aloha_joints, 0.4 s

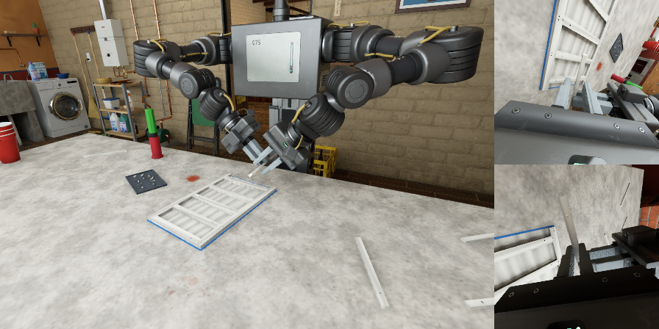R joints 88 9 -106 95 -29 1 -5, 490 133 106, 0 71 -71, -1 71 71, 11. L joints 85 46 -99 103 -40 18 150, 519 147 106, 0 -71 -71, 0 -71 71, 23. Torso joints 671. Base. Camera 1094 434 388, -79 -46 -40, -49 87 -3
[1.476, 0.808, -1.733, 1.799, -0.696, 0.315, 2.623, 0.21, 1.541, 0.153, -1.855, 1.661, -0.503, 0.014, -0.091, 0.10, 0.671, 0.000, 0.000, 0.000]

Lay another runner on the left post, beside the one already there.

[1.489, 0.825, -1.729, 1.806, -0.707, 0.329, 2.623, 0.23, 1.541, 0.153, -1.855, 1.662, -0.504, 0.013, -0.091, 0.00, 0.671, 0.000, 0.000, 0.000]
